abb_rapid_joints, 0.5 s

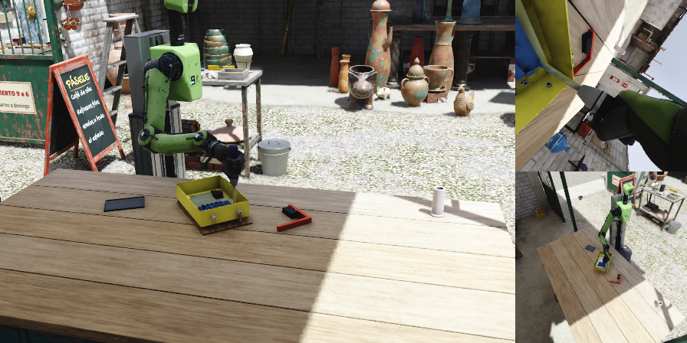R joints 20 42 81 -30 -51, 636 -570 952, 45 -88 -12, 88 47 -12, 0, tips 36 62 103, 20 35 71, 5 34 71, -9 30 66. Torso joints 645. Base. Camera 1462 -1962 1590, -43 82 -37, 89 45 -3
MoveAbsJ [19.7,42.4,80.9,-30.0,-51.3], vmax, fine, tool0;
g_MoveTo 0.0;
Set_thumb [35.8,62.4,103.5];
Set_index [19.6,35.0,71.3];
Set_middle [5.4,34.1,70.5];
Set_ring [-9.0,30.1,65.9];
Set_torso [644.7];
Set_base [0.0,0.0,0.0];

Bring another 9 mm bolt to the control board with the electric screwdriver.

MoveAbsJ [20.3,42.3,79.0,-28.7,-51.8], vmax, fine, tool0;
Set_thumb [34.2,65.7,101.9];
Set_index [21.5,45.1,56.4];
Set_middle [6.0,43.0,58.5];
Set_ring [-9.8,41.1,53.8];
